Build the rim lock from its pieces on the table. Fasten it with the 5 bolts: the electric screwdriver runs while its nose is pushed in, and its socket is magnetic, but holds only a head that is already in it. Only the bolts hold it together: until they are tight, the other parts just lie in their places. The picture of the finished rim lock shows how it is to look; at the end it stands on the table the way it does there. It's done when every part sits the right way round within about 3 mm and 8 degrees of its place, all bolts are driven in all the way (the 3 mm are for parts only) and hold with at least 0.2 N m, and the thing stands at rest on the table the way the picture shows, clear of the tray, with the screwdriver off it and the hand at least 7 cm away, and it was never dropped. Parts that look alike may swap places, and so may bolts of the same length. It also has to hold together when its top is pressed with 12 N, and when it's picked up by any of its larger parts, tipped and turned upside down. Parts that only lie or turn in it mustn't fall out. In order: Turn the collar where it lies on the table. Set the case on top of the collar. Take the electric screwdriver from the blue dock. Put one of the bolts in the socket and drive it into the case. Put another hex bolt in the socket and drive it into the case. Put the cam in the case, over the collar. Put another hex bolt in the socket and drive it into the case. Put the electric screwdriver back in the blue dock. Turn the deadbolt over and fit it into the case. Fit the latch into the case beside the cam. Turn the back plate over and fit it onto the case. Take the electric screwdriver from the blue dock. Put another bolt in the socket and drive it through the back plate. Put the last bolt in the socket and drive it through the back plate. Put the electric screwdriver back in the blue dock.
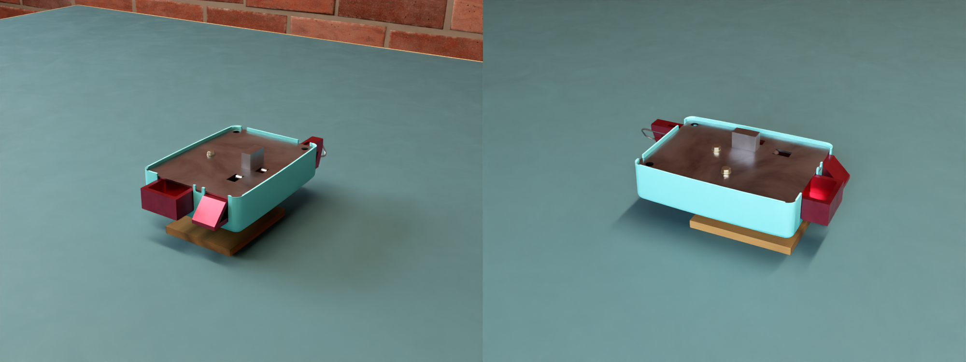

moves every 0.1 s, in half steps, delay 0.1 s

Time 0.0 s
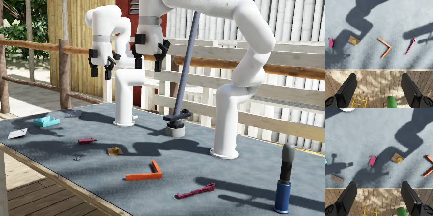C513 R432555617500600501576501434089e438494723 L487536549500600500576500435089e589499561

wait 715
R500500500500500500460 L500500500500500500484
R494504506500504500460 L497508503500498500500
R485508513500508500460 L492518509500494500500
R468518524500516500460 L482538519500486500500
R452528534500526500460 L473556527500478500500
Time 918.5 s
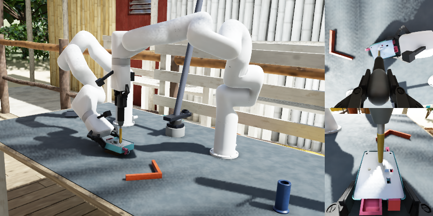C513 R450623591568549445437500423085e391520690 L460575581501600499444502583035e561502554

L503514497
L501514499
hold
hold
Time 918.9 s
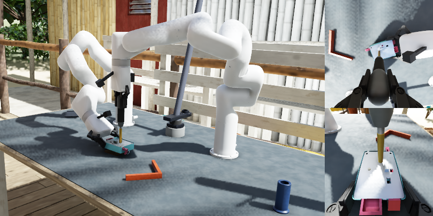C513 R450623591568549445437500423085e391520690 L460576581501600499444502583035e561502554

L504512499
hold
hold
hold
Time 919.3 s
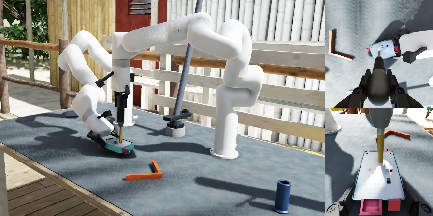C513 R450623591568549445437500423085e391520690 L460576581500600498444502583035e561502554

L504512499
hold
hold
L504512499
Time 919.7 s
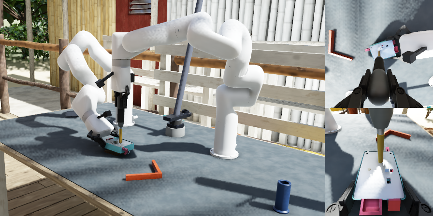C513 R450623591568549445437500423085e391520690 L460576581500600498444502583035e561502554

hold
hold
L504512499
hold
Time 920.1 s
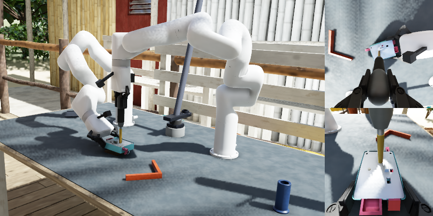C513 R450623591567549445437500423085e391520690 L460577581500600498444502583035e561502554

L503514500
hold
hold
L504514499501500499500
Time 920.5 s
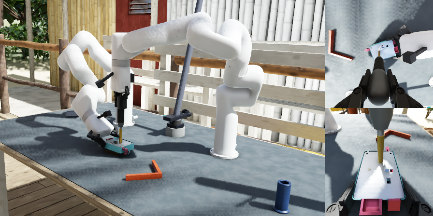C513 R450623591567549445437500423085e391520690 L460577581501600498444502583035e561502554

hold
hold
hold
hold
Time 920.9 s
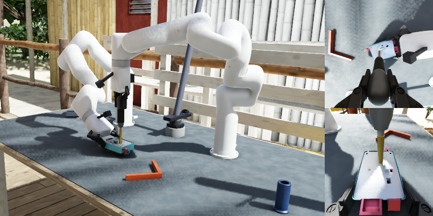C513 R450623591568549445437500423085e391520690 L460577581501600498444502583035e561502554

hold
hold
hold
L504512499
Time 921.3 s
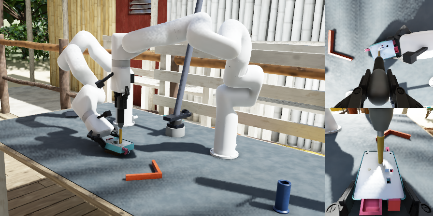C513 R450623591567549445437500423085e391520690 L460577581501600498444502583035e561502554

hold
hold
hold
hold
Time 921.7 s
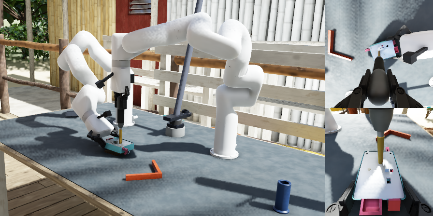C513 R450623591567549445437500423085e391520690 L460577581501600499444502583035e561502554

hold
hold
hold
hold
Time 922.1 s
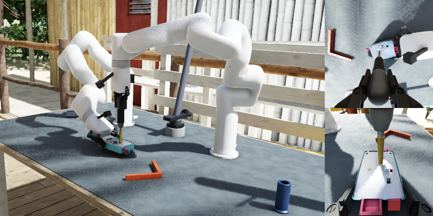C513 R450623591567549445437500423085e391520690 L460577581501600499444502583035e561502554

hold
hold
hold
hold
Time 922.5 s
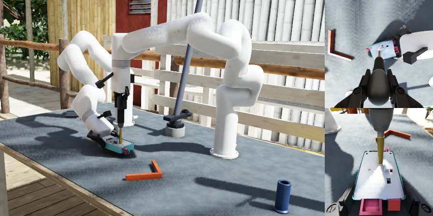C513 R450623591567549445437500423085e391520690 L460577581501600499444502583035e561502554

hold
hold
L504506499
L504498499
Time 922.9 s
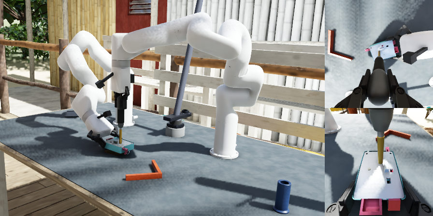C513 R450623591567549445437500423085e391520690 L460577581501600499444502583035e561502554

L504490499
L504484499
L504476499
R497500500500502500514 L500470500
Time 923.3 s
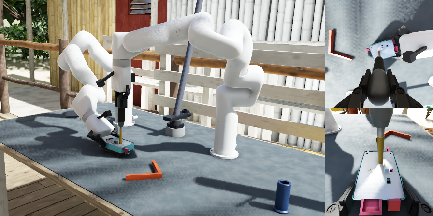C513 R451623591568549445437500422085e391520690 L460576581500600499444501583035e562502554

L501476501
L500476500e500502497
R497500500500500500500 L497482500
hold
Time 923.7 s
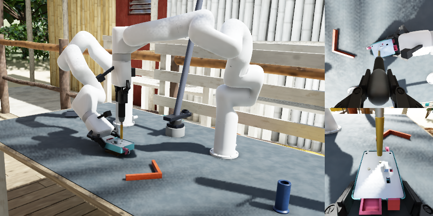C513 R450623591567549444436500423089e391520690 L460570581501600499444502583035e562502554

L500498500
hold
hold
hold
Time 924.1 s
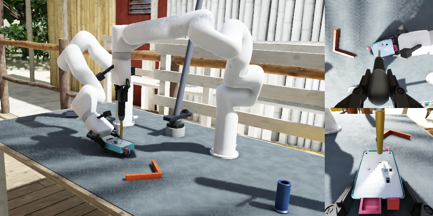C513 R450623591568549445437500423089e391520690 L460569581501600499444502583035e562502554

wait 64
R499498501 L500496500
R490494507 L503490497500496500500
R480486517 L511480491500492500500
R466472529504500504500 L532482476500476500500
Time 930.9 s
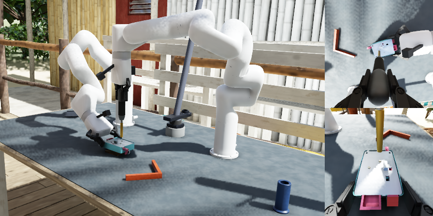C513 R448621593567549445437500423089e393517693 L461567580501600499442502581035e563502554

R458460534509500511460 L556490460500460500500e565500488
R468462524520498525460 L572498447500450500500
R485466510531498537460e670398479 L580496439500444500500e588514485
R499468499536498541460e688420469 L576496440500446500500
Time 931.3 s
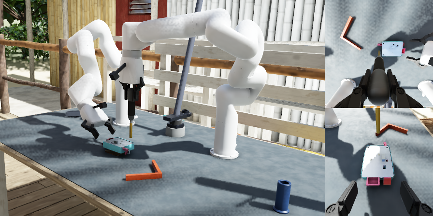C513 R441614598560563451437500422082e408503697 L474566571501600499420501560035e575502553

R499476499534498539460e646456486 L569496441500450500500
R497482497536498541460 L570494443500450500500
R490488493539500544460 L576494440500446500500e578520509
R491492483539498546460 L579494440500442500500
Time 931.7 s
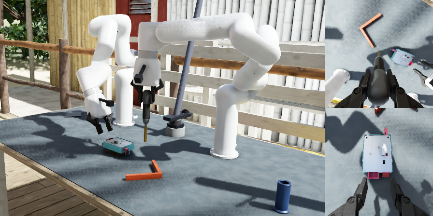C513 R440609598536589472437501422045e440491693 L490566559500600499403500524035e593506552

R490504482537500545466 L580494439501442499500e575524523
R493510484530500538500 L582494437501442499500
R494510492521498527500 L583496436500442500500e567524535
R494506494513500515500 L582496437500442500500
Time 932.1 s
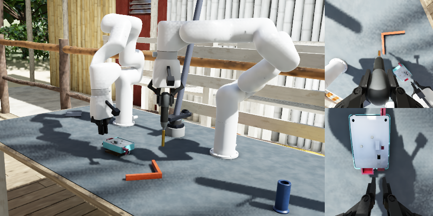C513 R438611595505600498437502422004e458493682 L510565544500600500403500475035e614512559

L584496434500440500500e556520546
L582494440500442500500
R500500500 L584494437500440500500e541514549
L580494439500442500500
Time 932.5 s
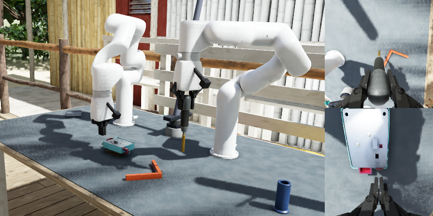C513 R438611594502600500437502423002e461494680 L526564532499600500421499439035e623516567

L583494436500440500500e524506549
L579494440500442500500
L582494437500442500500e509498540
L580492436501442501500
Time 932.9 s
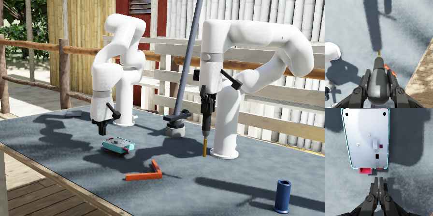C513 R438611594503600500437502423002e461494680 L544563519500600500456500410035e629517578

L579492437501442501500e499490530
L579492440500442500500
L584492437500442500500e489484520
L583490436500442500500
